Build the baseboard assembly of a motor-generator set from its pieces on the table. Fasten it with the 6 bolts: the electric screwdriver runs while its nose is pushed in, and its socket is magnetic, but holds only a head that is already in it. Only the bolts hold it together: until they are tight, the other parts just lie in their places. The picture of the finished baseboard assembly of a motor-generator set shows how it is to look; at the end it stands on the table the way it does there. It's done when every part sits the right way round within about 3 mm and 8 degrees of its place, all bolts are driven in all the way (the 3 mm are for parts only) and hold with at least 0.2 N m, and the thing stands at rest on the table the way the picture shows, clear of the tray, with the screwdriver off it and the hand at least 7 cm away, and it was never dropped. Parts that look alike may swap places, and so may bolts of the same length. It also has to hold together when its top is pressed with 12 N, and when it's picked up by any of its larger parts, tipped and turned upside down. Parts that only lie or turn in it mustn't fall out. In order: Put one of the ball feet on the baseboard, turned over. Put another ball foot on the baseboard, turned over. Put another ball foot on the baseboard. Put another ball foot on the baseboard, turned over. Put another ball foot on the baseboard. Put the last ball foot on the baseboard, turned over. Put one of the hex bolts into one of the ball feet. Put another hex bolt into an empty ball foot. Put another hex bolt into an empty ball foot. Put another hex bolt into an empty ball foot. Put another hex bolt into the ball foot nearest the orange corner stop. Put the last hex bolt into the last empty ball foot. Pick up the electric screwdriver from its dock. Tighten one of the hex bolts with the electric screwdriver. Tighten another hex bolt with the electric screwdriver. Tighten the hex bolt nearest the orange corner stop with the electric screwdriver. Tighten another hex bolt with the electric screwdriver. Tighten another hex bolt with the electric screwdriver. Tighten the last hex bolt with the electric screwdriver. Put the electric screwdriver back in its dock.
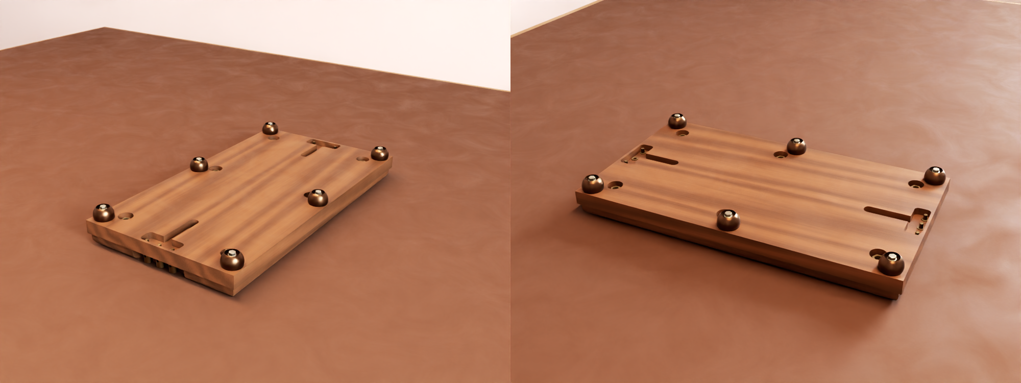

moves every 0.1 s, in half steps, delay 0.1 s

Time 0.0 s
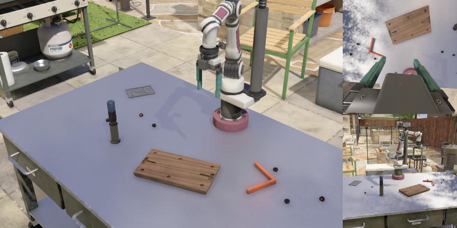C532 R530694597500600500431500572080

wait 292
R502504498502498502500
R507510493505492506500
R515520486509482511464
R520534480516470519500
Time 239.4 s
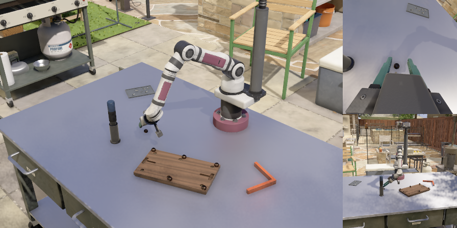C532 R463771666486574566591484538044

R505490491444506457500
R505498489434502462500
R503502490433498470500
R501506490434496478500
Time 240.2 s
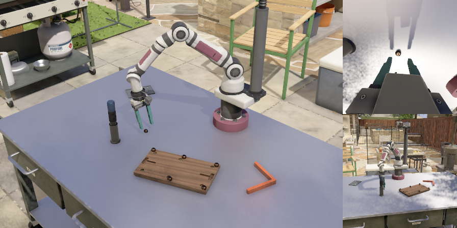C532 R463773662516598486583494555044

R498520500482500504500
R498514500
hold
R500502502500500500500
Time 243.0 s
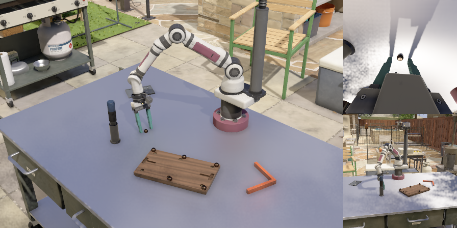C532 R463778663514597478583500556044

R500508500
R500506500
R498504500
R500506500
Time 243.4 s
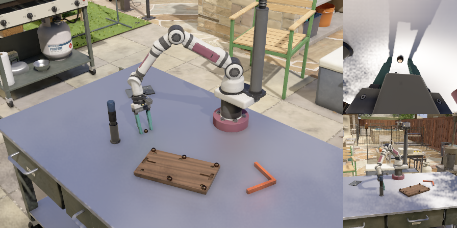C532 R463780663514596478583500556044

R500500500
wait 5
R500500500500500500460
R500500500500500500460
R500500500500500500460
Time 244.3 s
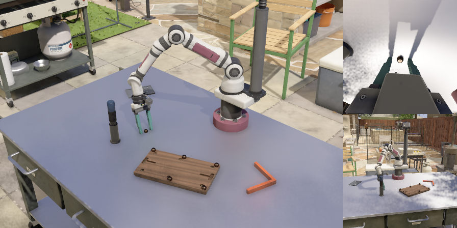C532 R463780663514597478583500556036

R500500500500500500464
hold
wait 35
R500494500
R500486498
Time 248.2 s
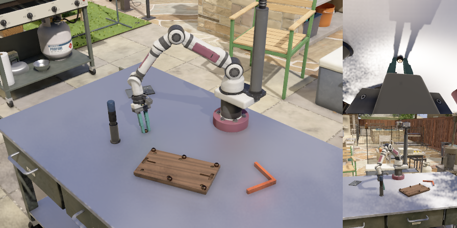C532 R463780663514597478583500556019

R498478484500500498500
R499474468500498496500
R497474444502496496500
R495476424502496496500
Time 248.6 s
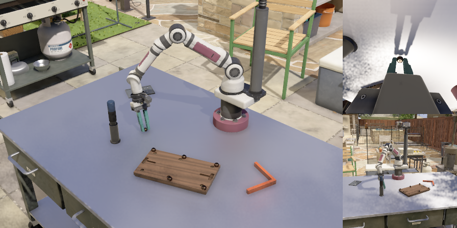C532 R462775658516596479583499556019

R493482408500496496500
R490488398500498496500
R492494394500498498500
R496496394500498500500
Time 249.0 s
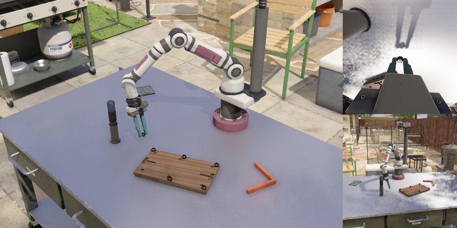C532 R460771637520596482581494558019

R498494398
R498494402
R498494400
R500494394498502502500
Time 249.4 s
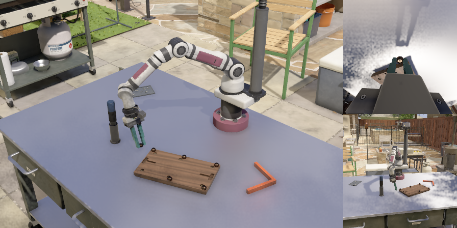C532 R460770615520596483580494559019

R497494392496504504500
R493492392495504507500
R494496402494504505500
R498504420494504505500
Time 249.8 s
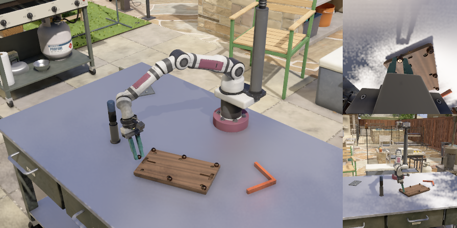C532 R459768592517597482582496558019

R498512442494504505500
R496516462
R496516482496502502500
R497512494
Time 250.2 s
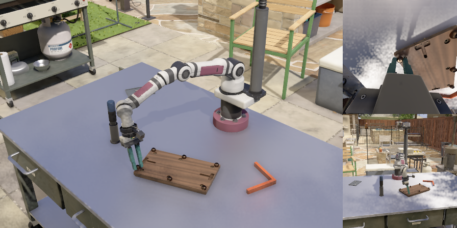C532 R459771581515597479583499556019

R498506500
hold
hold
hold
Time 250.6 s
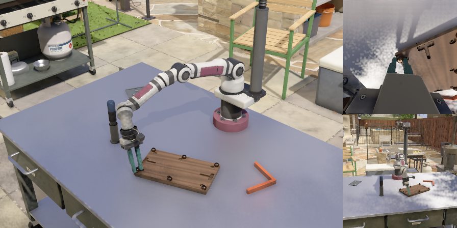C532 R459772581514597478583500555019

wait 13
R500502500
R500502502
R500504502
R500504502
R500504500
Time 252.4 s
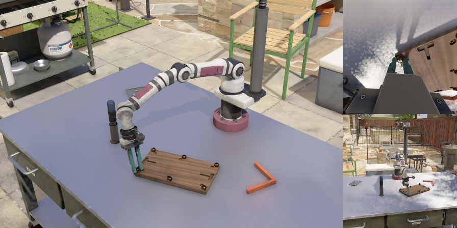C532 R459773582514597478583500555019

R500502500
hold
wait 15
R500500500500500500515
R500500500500500500508
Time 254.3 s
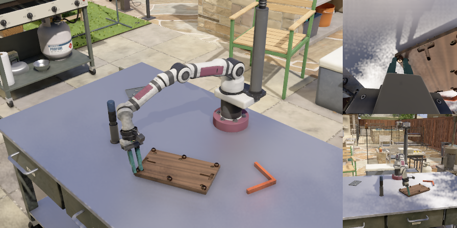C532 R459773582514597478583500555019

hold
hold
hold
hold
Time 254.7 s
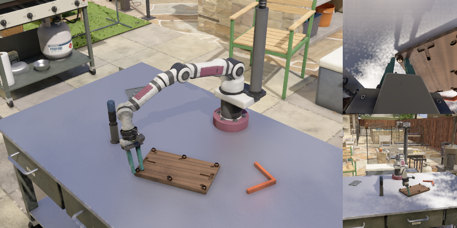C532 R459773582514597478583500555027

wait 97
R500498500
R498492500
R497484508500498500495
R496478522502492502500
R494474543506488503500
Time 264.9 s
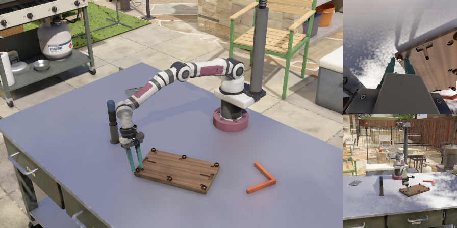C532 R458770584514597479582500558022

R492474563508484503500
R490476581508478501500
R489480597510472501500
R494484607512468503500
